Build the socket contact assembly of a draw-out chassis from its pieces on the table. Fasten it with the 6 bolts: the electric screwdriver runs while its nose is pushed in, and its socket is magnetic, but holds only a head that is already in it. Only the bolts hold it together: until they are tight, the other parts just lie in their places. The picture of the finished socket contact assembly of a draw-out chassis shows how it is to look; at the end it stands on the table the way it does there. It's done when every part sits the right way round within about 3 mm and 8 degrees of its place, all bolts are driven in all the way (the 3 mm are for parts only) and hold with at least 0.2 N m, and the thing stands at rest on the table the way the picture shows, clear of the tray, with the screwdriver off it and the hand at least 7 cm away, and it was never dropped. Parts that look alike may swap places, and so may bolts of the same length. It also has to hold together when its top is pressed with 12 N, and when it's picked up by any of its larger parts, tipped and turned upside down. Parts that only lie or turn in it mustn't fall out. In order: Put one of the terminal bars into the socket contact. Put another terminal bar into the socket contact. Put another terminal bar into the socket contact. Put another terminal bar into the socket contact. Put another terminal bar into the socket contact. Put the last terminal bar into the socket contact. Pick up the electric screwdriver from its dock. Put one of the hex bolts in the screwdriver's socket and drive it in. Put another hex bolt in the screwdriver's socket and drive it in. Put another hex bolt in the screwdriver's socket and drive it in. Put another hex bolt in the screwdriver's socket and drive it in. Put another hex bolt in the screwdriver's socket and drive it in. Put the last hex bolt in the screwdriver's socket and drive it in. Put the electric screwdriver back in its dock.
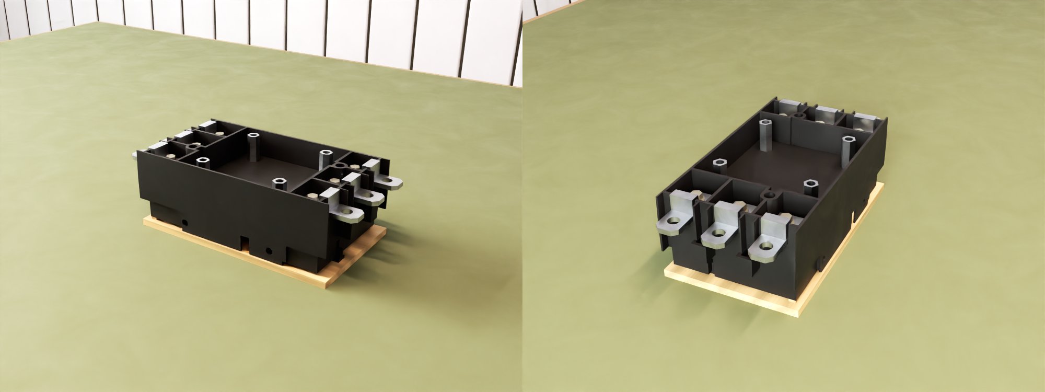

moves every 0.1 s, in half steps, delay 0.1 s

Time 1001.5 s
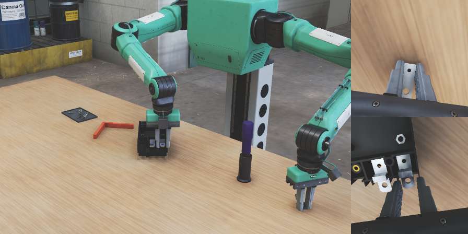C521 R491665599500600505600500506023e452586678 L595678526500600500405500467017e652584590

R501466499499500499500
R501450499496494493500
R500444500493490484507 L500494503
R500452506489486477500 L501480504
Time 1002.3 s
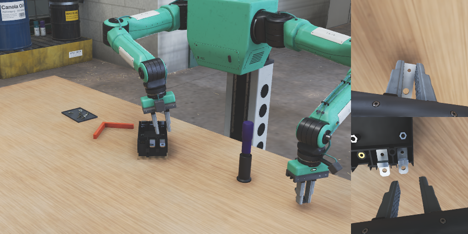C521 R492650600519598496596482520030e442583686 L595673529498600500406498466017e656582592

R504472524479482473500 L472450596502486526500
R505472526479482473500 L468458603506484527500
R505470528478482474500 L465462605509484527500
R505472528478482474500 L461464601513484529500
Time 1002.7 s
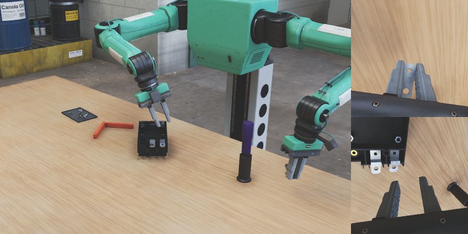C521 R493645605539591487588468536030e433588697 L589663548481598499411483458017e669578602

R505474528477484475500 L457464597515484527500
R505476528477484475500 L448466596518484527500
R505478528477484475500 L441470592521484525500
R504478530474484475500 L437472591522484523500
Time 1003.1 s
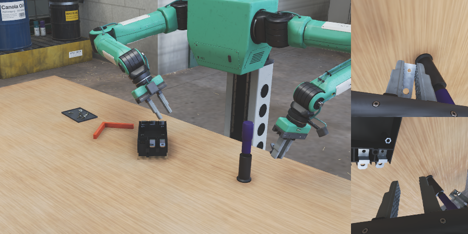C521 R494639610556580478576461552030e426596708 L580656568463593505421471446017e677575610

R504478530474486475500 L434474588524484522500
R505476531472488477500 L432474585525484520500
R509476530472488477500 L427476580528484518500
R511478529472488477500 L423478576531486518500
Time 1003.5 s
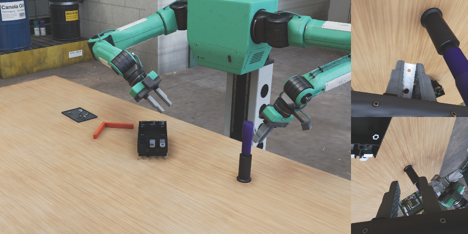C521 R494635616571564471563461567030e423606719 L567651586448584515433470432017e677575611

R511480529471490478500 L421482570532488516500
R515480527471492478500 L419484566532488513500
R518482524471492478500 L416484563532488511500e447514451
R521488516474494481500 L415488556534488509500
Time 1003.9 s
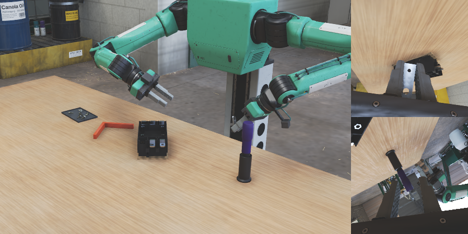C521 R497631621582545465552467579030e423617729 L550647600437573527443481420017e671578604

R524494508479496487500 L413490550535490508500e431518445
R527502502489498491500 L413492547535490505500
R523502498493498496500 L413486545535492502500
R513502502 L417488546537492501500e422524453
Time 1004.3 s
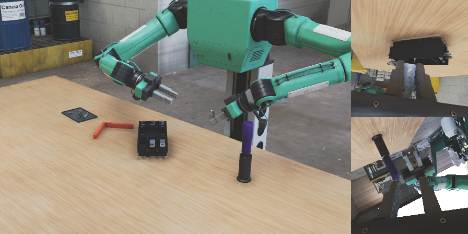C521 R502629623587531462546474585030e427624732 L532645611431561539450499413017e658581593

L418486545535494499500
L426488535528494498500
L437488532521496499500
L457492524511498500500
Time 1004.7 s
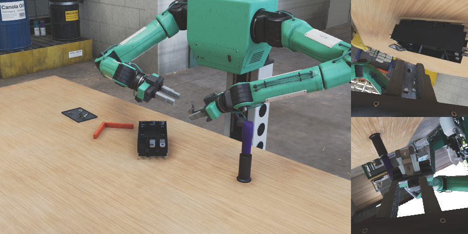C521 R503630623588530462545475586030e428626732 L515643619430551550454521414017e642586584

L474492519
hold
L498496507500500500500
hold
